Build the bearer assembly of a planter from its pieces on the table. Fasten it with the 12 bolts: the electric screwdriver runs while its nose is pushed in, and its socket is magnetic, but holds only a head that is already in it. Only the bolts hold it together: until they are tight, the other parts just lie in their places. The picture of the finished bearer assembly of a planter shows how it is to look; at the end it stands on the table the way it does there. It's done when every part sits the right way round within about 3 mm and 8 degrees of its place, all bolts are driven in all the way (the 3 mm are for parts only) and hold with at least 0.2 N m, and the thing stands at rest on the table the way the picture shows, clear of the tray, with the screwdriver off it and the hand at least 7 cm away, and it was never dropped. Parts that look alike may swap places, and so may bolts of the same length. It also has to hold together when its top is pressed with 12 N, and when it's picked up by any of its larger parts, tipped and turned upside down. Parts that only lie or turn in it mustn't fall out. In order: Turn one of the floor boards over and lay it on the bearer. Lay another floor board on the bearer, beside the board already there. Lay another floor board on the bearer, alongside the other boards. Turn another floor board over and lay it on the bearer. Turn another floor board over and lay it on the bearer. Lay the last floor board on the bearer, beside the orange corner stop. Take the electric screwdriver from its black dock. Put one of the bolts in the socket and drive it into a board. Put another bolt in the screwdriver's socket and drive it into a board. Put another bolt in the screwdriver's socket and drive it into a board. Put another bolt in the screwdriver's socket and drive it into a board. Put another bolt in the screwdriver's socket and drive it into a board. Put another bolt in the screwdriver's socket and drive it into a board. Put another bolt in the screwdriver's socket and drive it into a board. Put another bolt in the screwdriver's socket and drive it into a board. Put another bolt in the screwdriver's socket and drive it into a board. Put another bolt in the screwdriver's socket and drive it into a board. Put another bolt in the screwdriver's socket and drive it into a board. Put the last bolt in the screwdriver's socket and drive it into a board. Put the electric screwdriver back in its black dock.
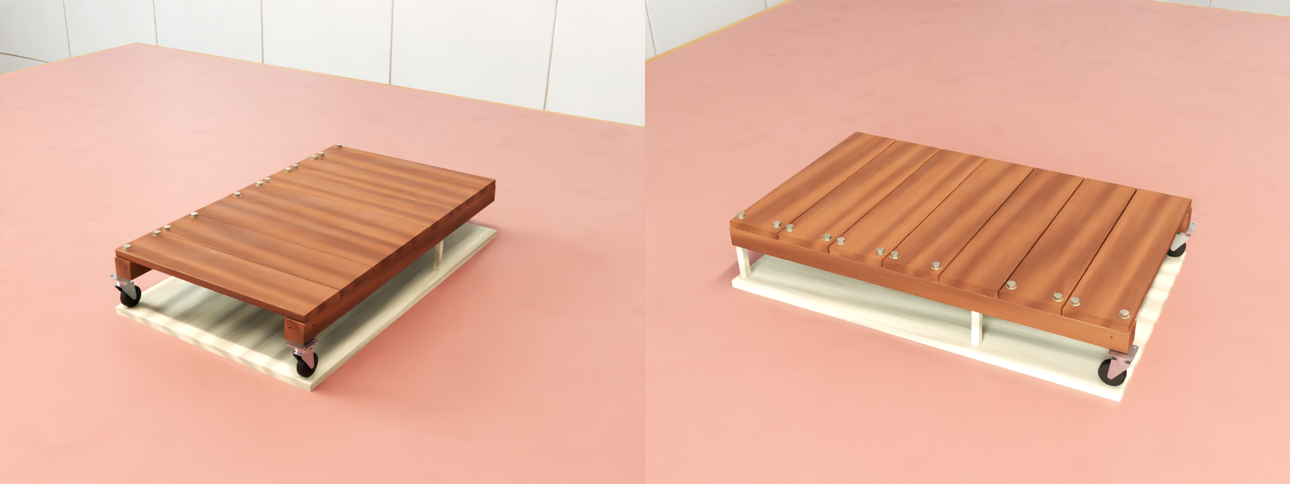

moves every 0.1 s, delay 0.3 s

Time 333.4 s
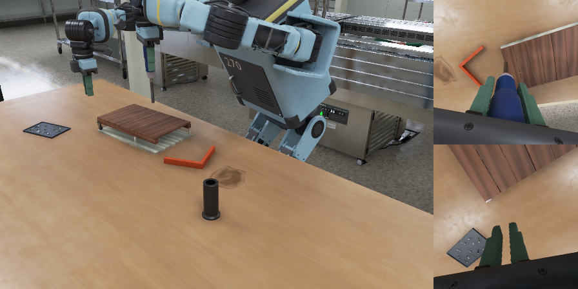C526 R387613580500600500557501418012e413559653 L447583551501600500463500593034e504542502

B500497502
B499494503
B499491505
B499489507
B499487508
B499484509
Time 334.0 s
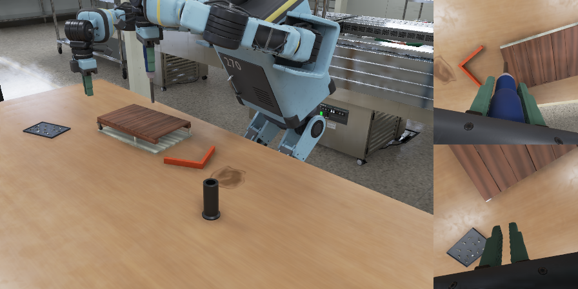C526 R386613580500600501557501418012e412559654 L447583552501600500463500593034e504542503

B499481511
B498479513
B498477514
B498475515
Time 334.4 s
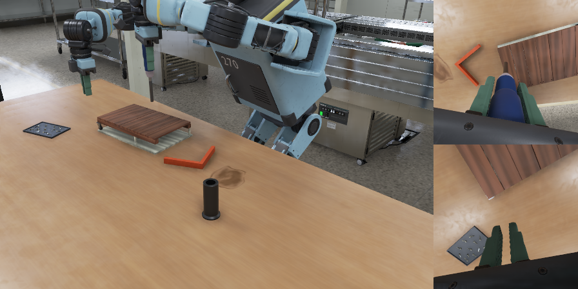C526 R385613582500600501559501419012e408559655 L446583554501600500461500592034e504542507

L500499500 B498473516
B498471518
B498469519
B498468519
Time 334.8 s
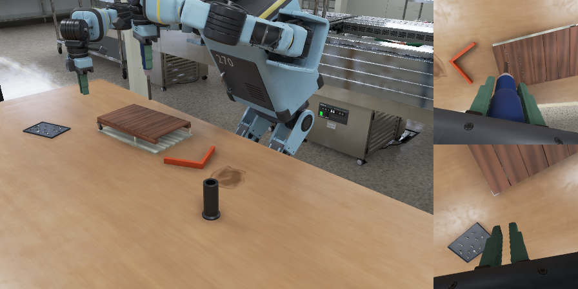C526 R381613584500600501563501422012e402559658 L443583559501600500457500590034e504542514

B498467520
B498465521
B497464522
B497463522
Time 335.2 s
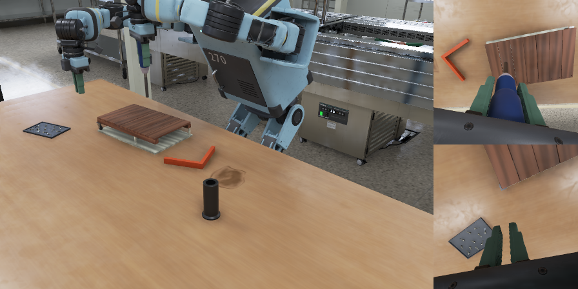C526 R376613586500600500567501426012e393559662 L440583565501600500452500588034e503542523

B497462523
B498461523
B498461523
B497461524
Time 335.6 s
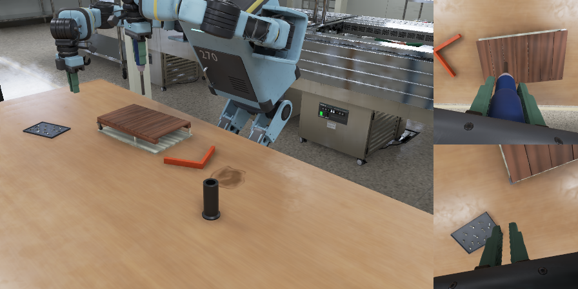C526 R371613589500600500572501430012e382559665 L435583572501600500446500584034e501542534

B497461524
B497460524
B498461523
B498461523
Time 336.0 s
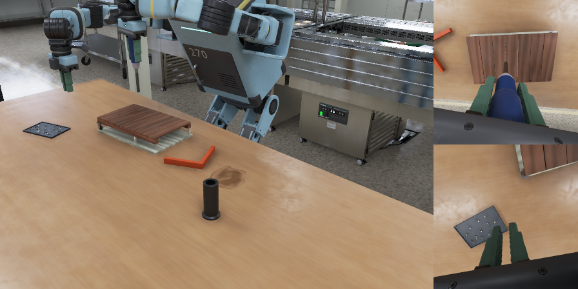C526 R364613591500600500576501436012e370559668 L430583579501600500440500580034e498542546

B498462523
B497462523
B497463523
B497464522
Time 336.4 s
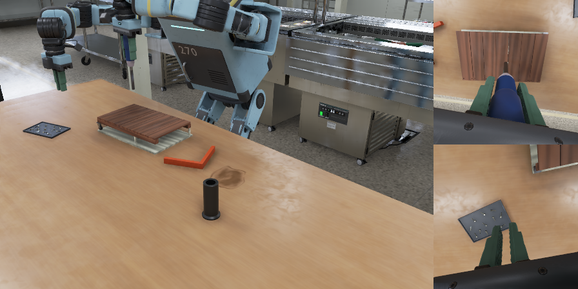C526 R358613593500600500581501441012e358559670 L424583586501600500434500575034e494542558

B498465521
B498467520
B498469519
B498470518
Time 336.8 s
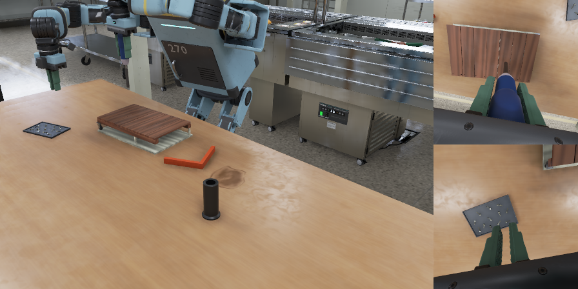C526 R351613594500600500585501447012e346559671 L418583592501600500429500571034e490542569

B498472516
B498474515
B498476515
B498478514
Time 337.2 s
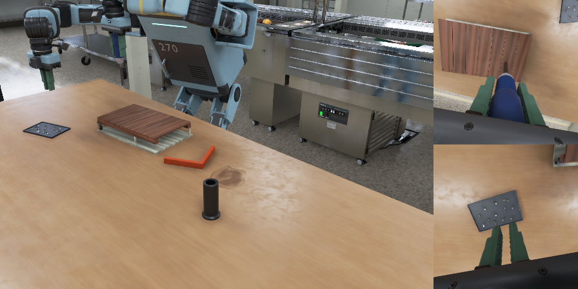C526 R346613595499600500588501452012e336559672 L413583596501600500425500566034e486542578

B498480512
B499483510
B499485509
B499488507
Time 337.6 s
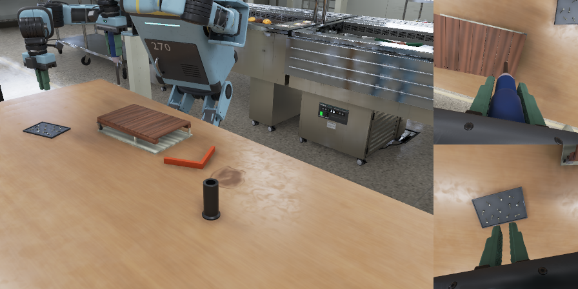C526 R342613595500600500590501456012e328559672 L408583600501600500422500563034e482542585

B499490506
B499493505
B500495503
hold
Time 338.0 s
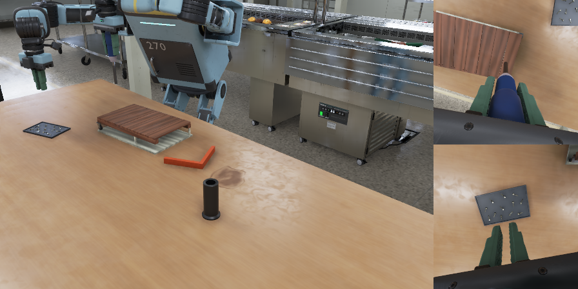C526 R339613596500600500591501459012e323559671 L405583602501600500421500561034e480542589

hold
hold
hold
hold
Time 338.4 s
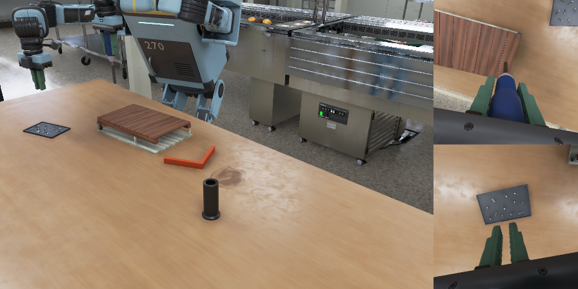C526 R338613596500600500591501460012e322559671 L404583602501600500420500560034e479542590

hold
hold
hold
hold
hold
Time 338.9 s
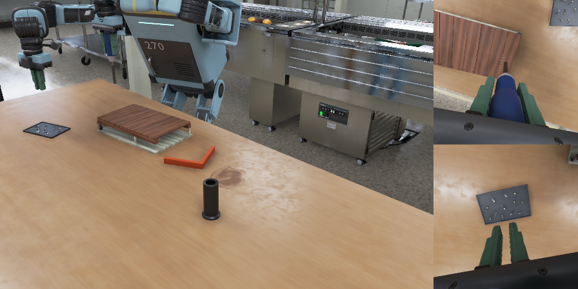C526 R338613596499600500591501460012e322559671 L404583602501600500420500560034e479542590

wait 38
R500502500
R501509498
R502518497500501500500
R503530494500503500500
R504540492500504500500
R505545491500504500500
R505544490500503500500
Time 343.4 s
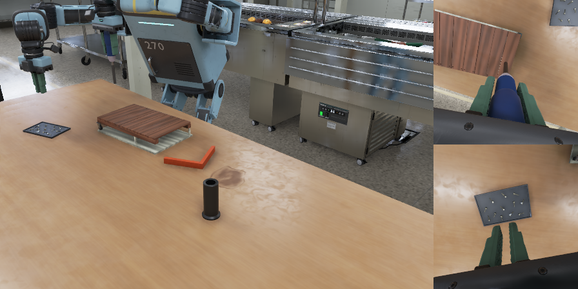C526 R338617595499600500591501459012e322561670 L404583602501600500420500560034e479542590

R505540492500503500500
R503533494
R502523496499502500500
R502513498
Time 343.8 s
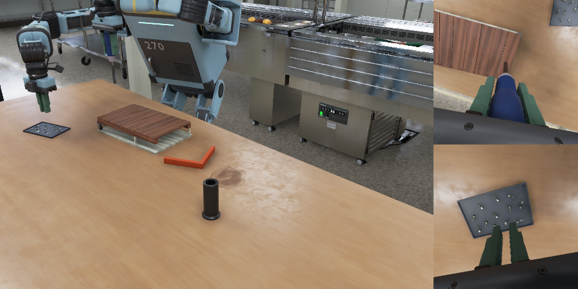C526 R340636591500600501589501454012e326570666 L404583602501600500420500560034e479542590

R501505499
R500502500
hold
hold
